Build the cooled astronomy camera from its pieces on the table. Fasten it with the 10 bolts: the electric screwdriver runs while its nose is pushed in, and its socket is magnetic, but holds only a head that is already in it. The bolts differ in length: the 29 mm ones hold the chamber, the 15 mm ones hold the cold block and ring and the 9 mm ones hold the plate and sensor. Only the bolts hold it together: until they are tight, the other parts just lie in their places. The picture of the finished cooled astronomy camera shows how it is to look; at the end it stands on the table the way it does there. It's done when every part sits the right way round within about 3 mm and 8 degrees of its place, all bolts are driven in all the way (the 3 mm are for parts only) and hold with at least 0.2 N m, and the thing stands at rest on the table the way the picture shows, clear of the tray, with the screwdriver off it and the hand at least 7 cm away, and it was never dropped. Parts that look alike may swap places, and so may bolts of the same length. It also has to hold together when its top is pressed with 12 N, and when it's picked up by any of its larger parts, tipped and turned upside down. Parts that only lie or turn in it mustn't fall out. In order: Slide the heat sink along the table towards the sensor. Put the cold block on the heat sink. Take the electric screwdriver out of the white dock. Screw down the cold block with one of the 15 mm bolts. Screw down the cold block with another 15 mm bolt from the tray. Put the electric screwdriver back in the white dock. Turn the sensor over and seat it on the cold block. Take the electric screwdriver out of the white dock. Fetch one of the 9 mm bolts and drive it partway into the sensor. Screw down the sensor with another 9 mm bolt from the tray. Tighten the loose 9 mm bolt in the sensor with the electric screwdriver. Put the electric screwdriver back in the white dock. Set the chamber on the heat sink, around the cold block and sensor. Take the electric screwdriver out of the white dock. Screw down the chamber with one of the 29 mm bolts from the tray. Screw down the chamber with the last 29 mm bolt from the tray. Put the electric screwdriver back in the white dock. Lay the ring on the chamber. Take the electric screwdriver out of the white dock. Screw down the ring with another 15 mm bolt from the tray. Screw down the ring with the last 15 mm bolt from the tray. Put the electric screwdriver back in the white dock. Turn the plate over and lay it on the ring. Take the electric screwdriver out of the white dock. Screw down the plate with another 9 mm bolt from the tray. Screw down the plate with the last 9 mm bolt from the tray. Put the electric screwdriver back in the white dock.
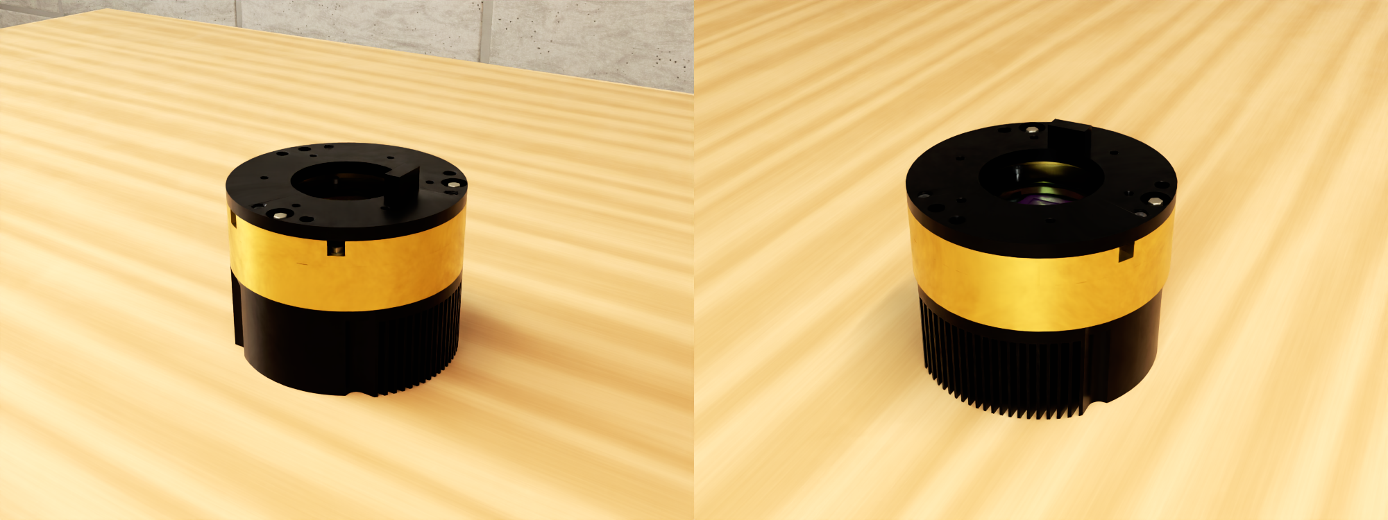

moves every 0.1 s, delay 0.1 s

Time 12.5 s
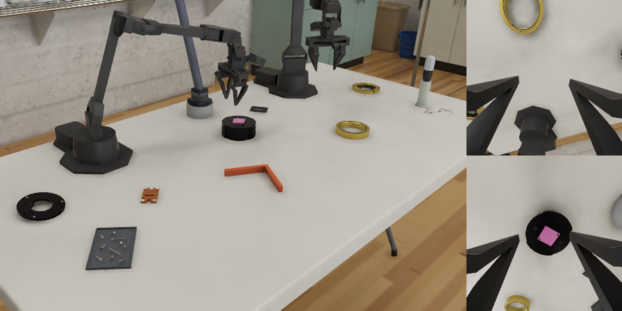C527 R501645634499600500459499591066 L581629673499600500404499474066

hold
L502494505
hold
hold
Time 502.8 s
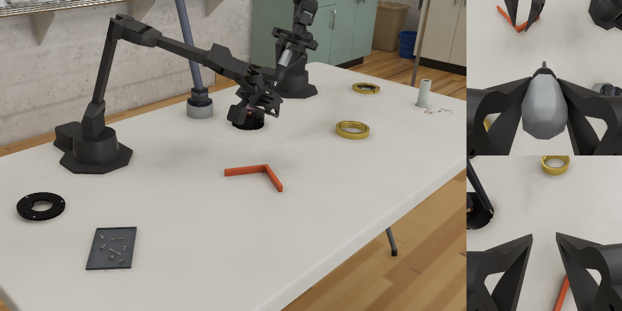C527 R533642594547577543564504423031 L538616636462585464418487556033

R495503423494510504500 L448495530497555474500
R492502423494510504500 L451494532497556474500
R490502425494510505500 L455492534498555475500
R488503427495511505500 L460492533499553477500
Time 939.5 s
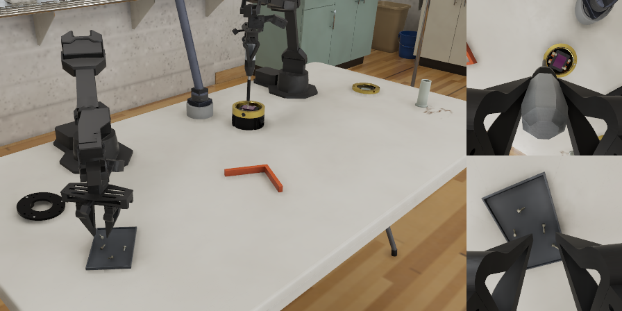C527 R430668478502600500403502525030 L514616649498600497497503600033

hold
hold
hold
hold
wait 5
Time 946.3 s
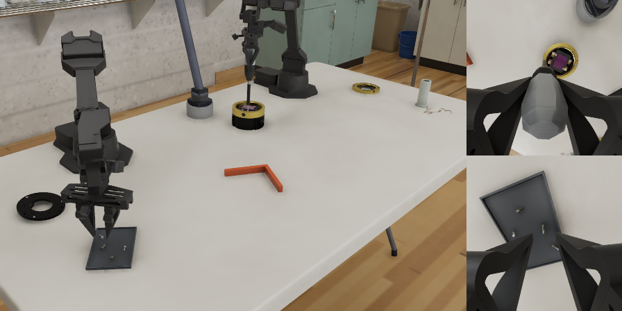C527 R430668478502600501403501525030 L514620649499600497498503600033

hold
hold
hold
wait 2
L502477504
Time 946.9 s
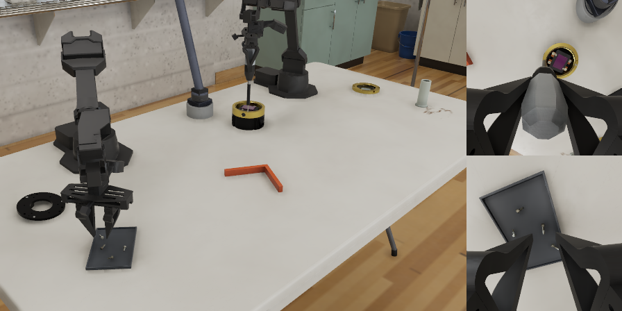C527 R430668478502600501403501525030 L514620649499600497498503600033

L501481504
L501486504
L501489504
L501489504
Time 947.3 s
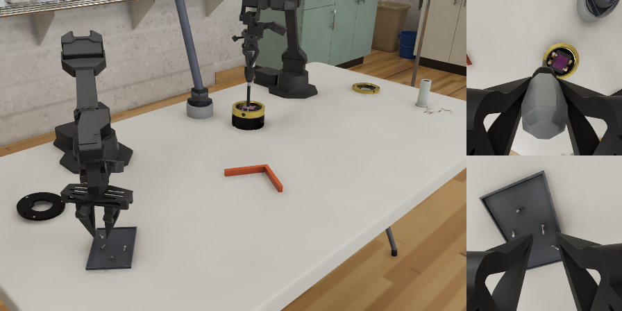C527 R430668478502600501403501525030 L514622649499600497498503600033

L501487504
L501484503
L501483503
L501484503
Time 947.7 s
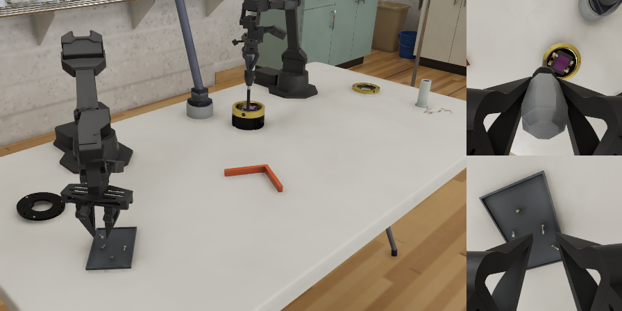C527 R430668479502600501403501525030 L514625649499600497498503600033

L500486502
hold
L500487502
L500487502
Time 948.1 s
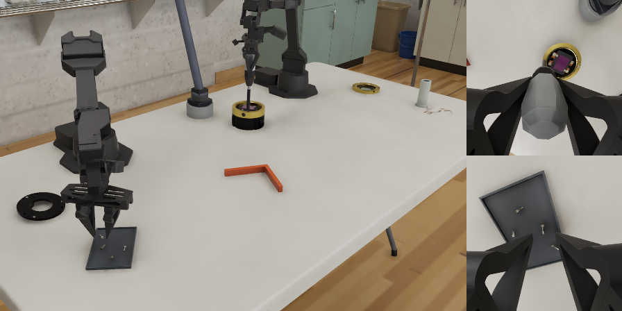C527 R430668479502600501403501525030 L514625649498600496498504600033

L500488502
hold
L500489501
L500489501
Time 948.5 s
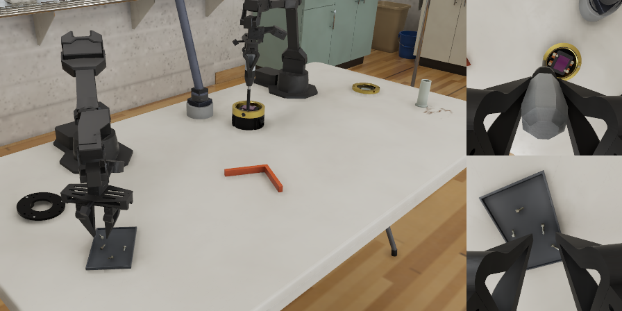C527 R430668479502600501403501525030 L514625649498600495498505600033

hold
L500489502
L500490502
hold
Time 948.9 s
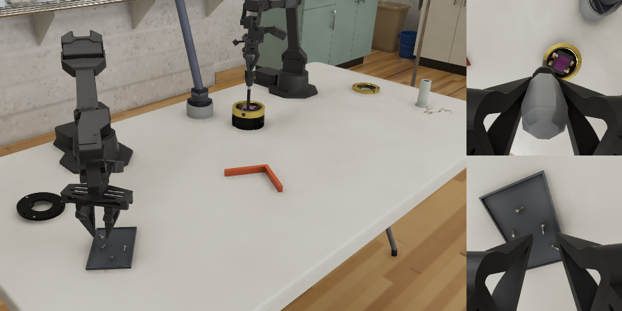C527 R430668479502600501403501525030 L514625649498600495498505600033

hold
L500490501
L500491501
hold
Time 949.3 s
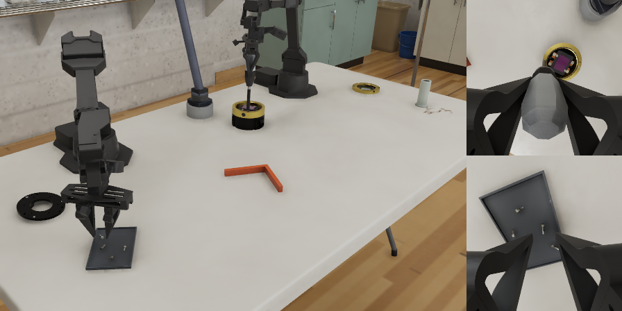C527 R430668479502600501403501525030 L514625649498600495498505600033

hold
hold
L500491501
hold
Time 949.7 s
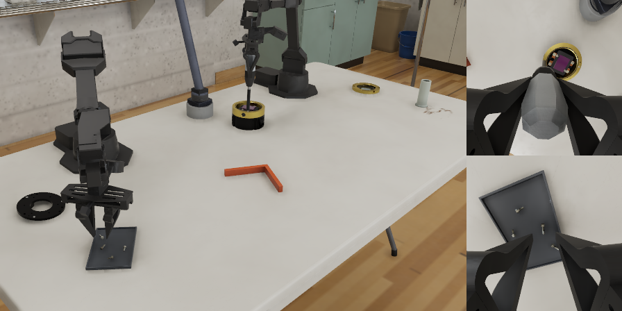C527 R430668479502600501403501525030 L514625649498600495498505600033

hold
L500491501
hold
L500491501
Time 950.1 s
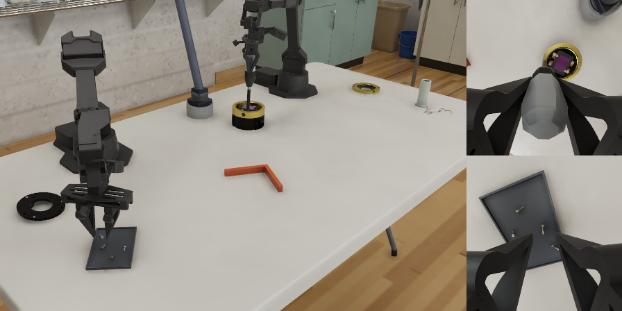C527 R430669479502600501403501525030 L514626649498600495498505600033

hold
L500491501
hold
L500491501
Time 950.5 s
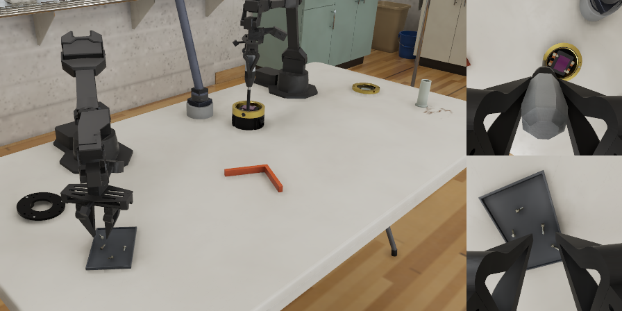C527 R430669479502600501403501525030 L514626649498600495498505600033

hold
L500492501
hold
hold
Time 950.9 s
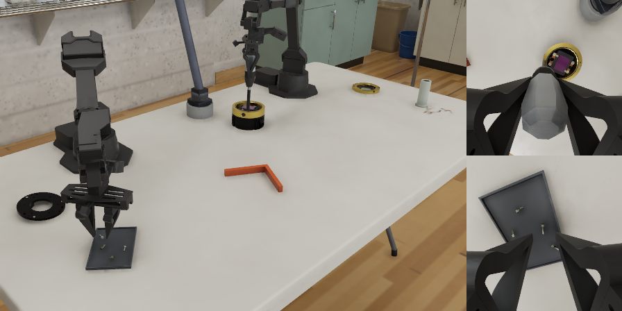C527 R430669479502600501403501525030 L514626649498600495498505600033

hold
hold
hold
hold
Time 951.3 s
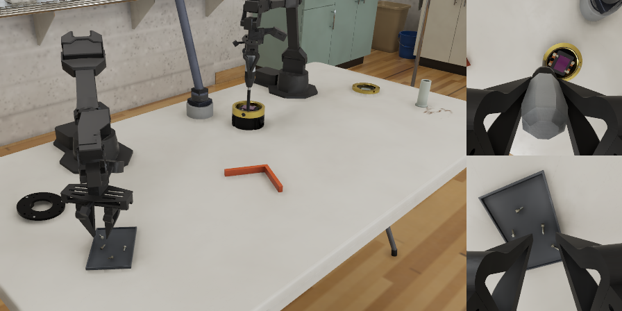C527 R430669479502600501403501525030 L514626649498600495498505600033

hold
hold
L500492500
hold
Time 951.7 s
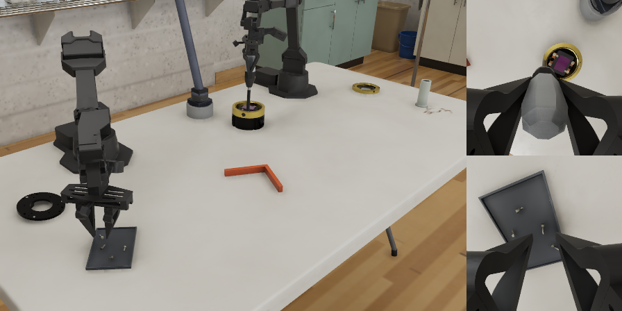C527 R430669479502600501403501525030 L514626649498600495498505600033

hold
hold
L500493500
hold
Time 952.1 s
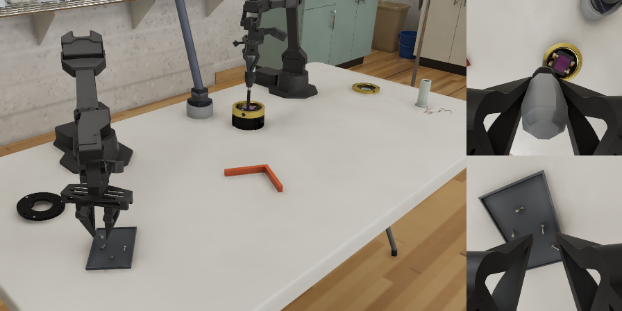C527 R430669479502600501403501525030 L514626649498600494498505600033

hold
L500493500
hold
hold
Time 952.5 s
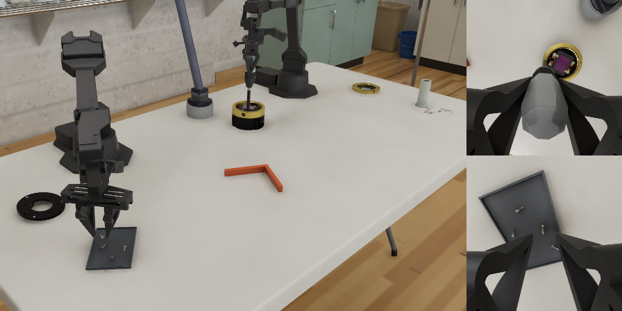C527 R430669479502600501403501525030 L514626649498600495498505600033

hold
hold
L500493500
hold
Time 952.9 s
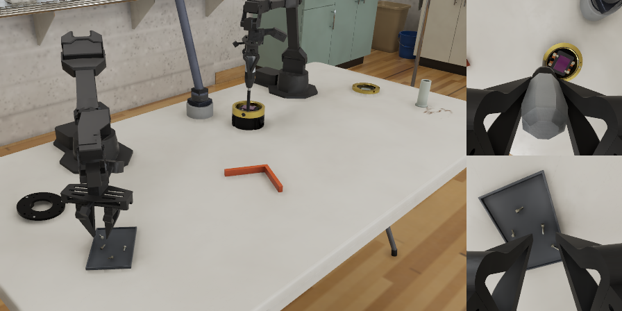C527 R430669479502600501403501525030 L514627649498600495498505600033

hold
hold
hold
hold
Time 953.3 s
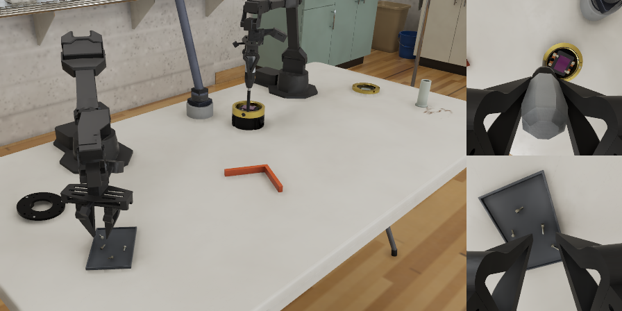C527 R430669479502600501403501525030 L514627649498600495498505600033

hold
hold
hold
hold
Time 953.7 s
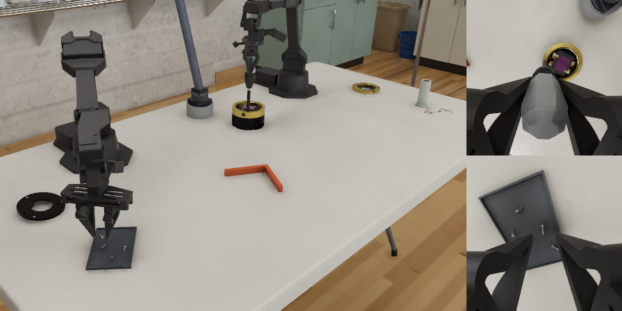C527 R430669479502600501403501525030 L514627649498600495498505600033

L500493500
hold
hold
hold
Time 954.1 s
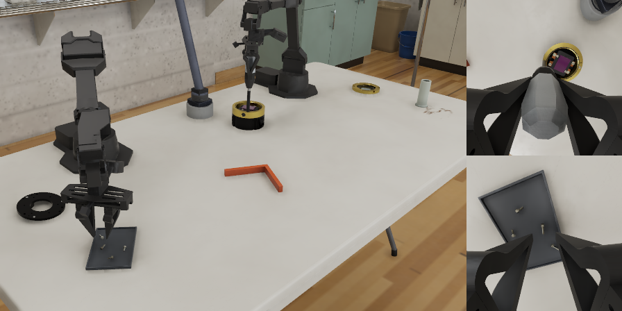C527 R430669479501600501403501525030 L514627649498600495498505600033

hold
hold
hold
hold
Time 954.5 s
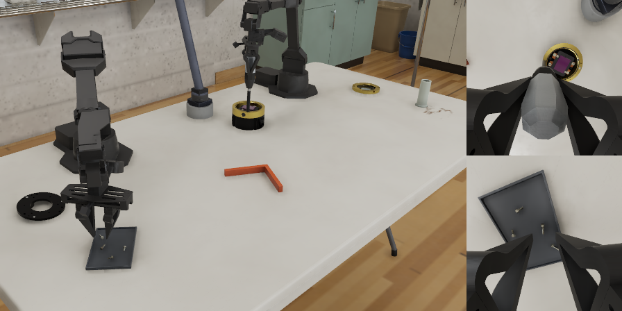C527 R430669479501600501403501525030 L514627649498600494497505600033

L500493500
hold
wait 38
L499489499
L499484498
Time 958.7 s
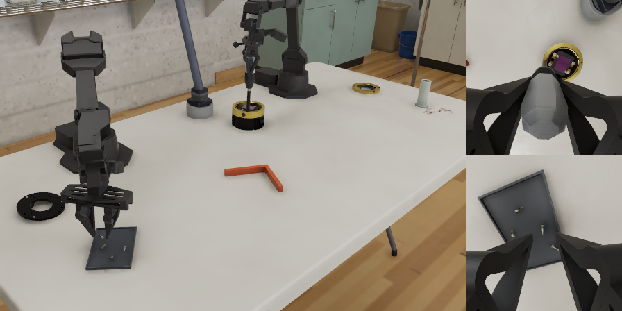C527 R430669479501600501403501525030 L514627649497600494497506600033

L499478497498500501500
L501473496498499501500
L506468494497497502500
L515467492497494502500
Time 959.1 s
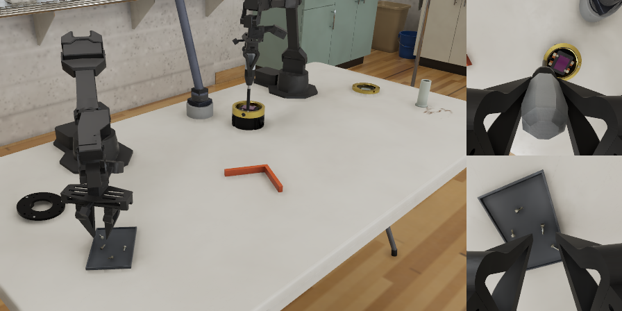C527 R430669479501600501403501525030 L514623649498600495497505600033

L528470487498489502500
L540475482498484502500
L552480478498479502500
L560484475497476502500
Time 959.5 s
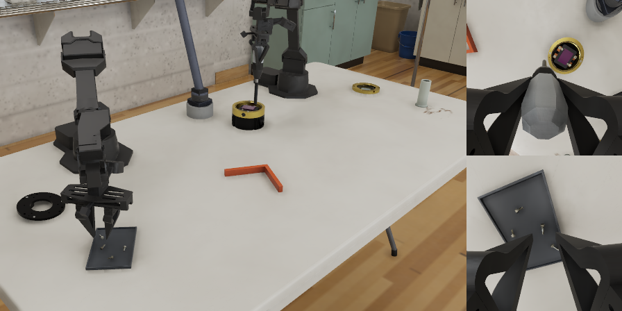C527 R430669479501600501403501525030 L522617645497600494486505599033

L565486475497475502500
L569489476497475502500
L571490480497474501500
L572489484497474501500
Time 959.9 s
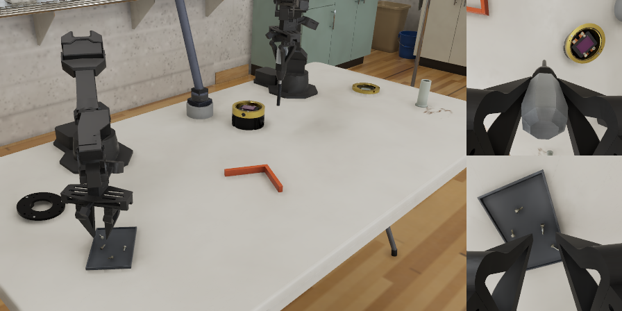C527 R430669479501600501403501525030 L542616638498600493460506592033

L572488488497474501500
L571487492497475501500
L572487496497475501500
L574487499496474501500
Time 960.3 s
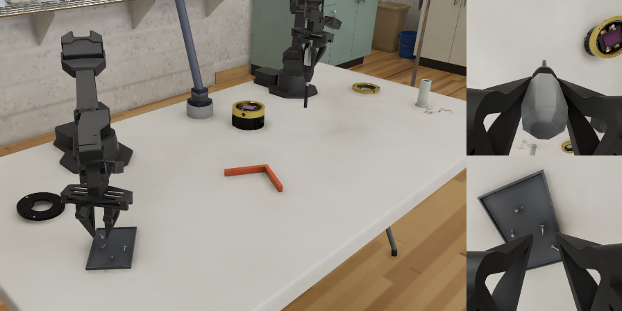C527 R430669479501600501403501525030 L564615634499600492437506577033

L575487502496474501500
L574487506496474501500
L573487509497475501500
L571487512497475500500
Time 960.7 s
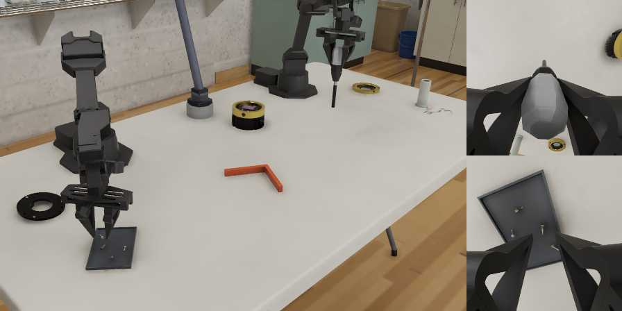C527 R430669479501600501403501525030 L586614635501600491418506557033

L569487516497476500500
L567487519496476500500
L566487523496477500500
L565489525496476500500
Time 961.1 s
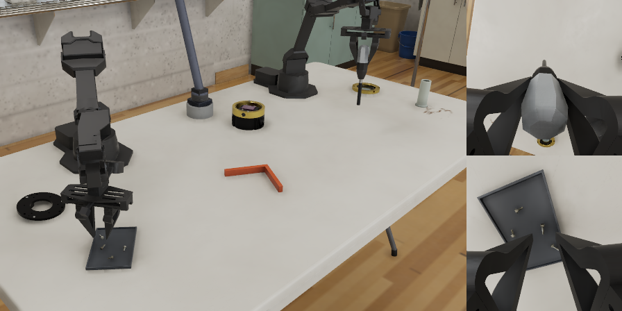C527 R430669479501600501403501525030 L607613640503600491406506534033

L565489528496476499500
L564490532497475499500
L563489535496475499500
L563488537496475499500
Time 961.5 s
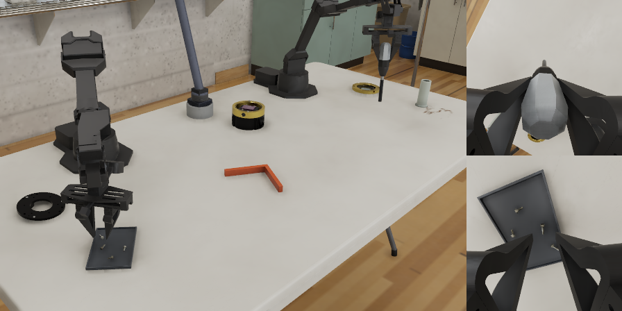C527 R430669479501600501403501525030 L627613649504599491400505509033

L562487539496475499500
L562487541496475498500
L560488544497476499500
L557489547497476499500
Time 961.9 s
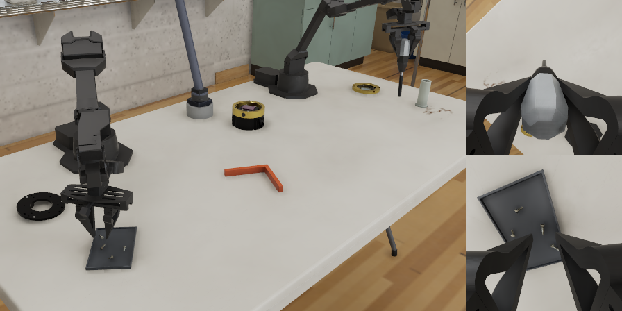C527 R430669479501600501403501525030 L646612661507599490402505482033

L553488551497476498500
L549487554497475498500
L546487556496475498500
L544487557496475497500
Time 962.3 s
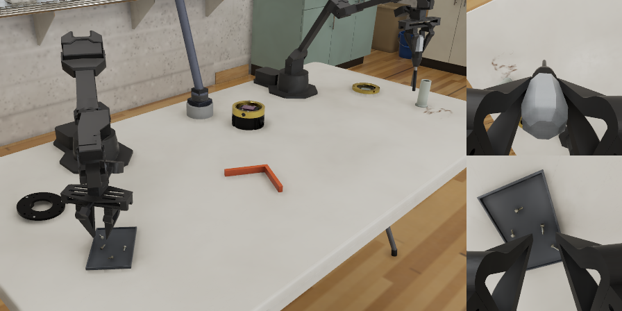C527 R430669479501600501403501525030 L662612676508599492410504457033

L541487559497476497500
L539486561497476497500
L536485563497476497500
L534485565497476497500
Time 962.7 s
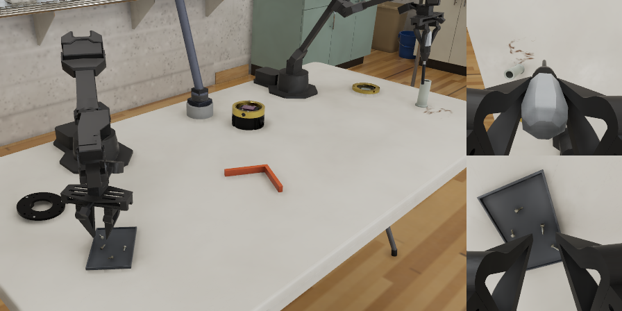C527 R430669479501600501403501525030 L675611694511599492424503435033

L530486562497477497500
L525486557498479497500
L519486546498483498500
L513488534498488498500
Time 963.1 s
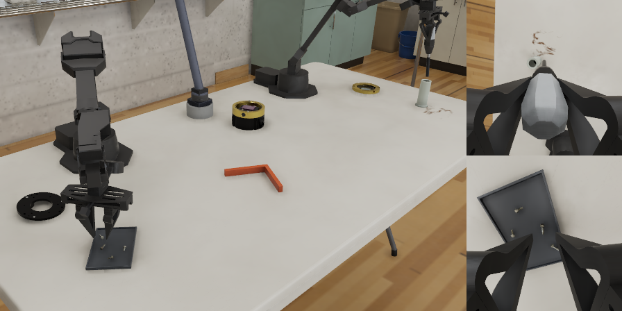C527 R430669479501600501403501525030 L684610712513599494442503419033

L507489522
L503490511499496497500
L501489505499498497500
hold
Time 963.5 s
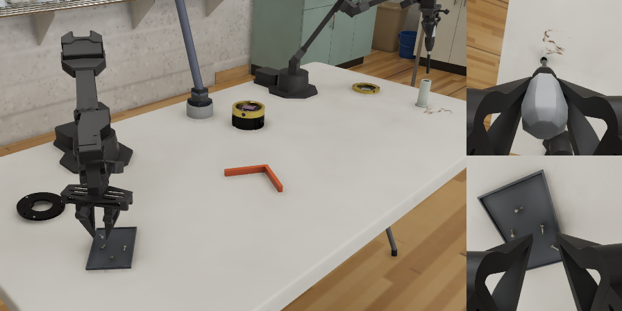C527 R430669479501600501403501525030 L687610719513599495449502414033

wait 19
L500494501499500498500
L502499501500500499500
L502504501500500500500
L503509501501500501500
L503508501
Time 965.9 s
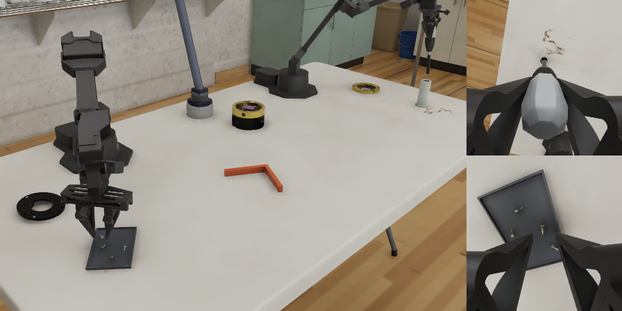C527 R430669479501600501403501525030 L687611719513599495449502414033

L502505501
L501500501500500499500
L501497501
L500494501
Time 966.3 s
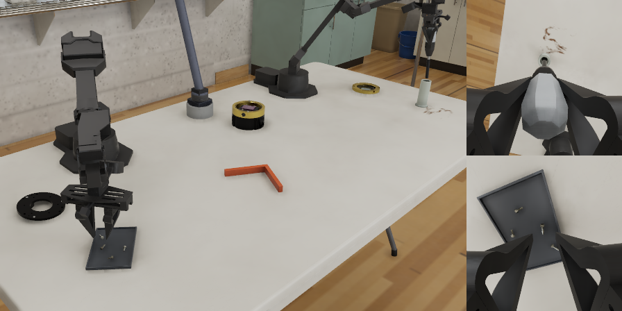C527 R430669479501600501403501525030 L688615719510599496449502414033

hold
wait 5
L500494501
L501499501500500499500
L503505501500500500500
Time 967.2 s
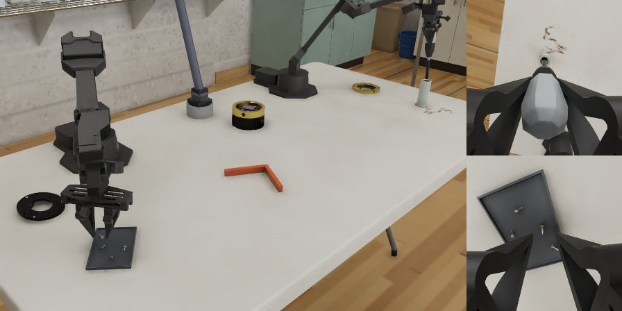C527 R430669479501600501403501525030 L688616719510599496449502414033

L505514499500500501500
L507522498501500502500
L508526498501500503500
L507528497500500503500
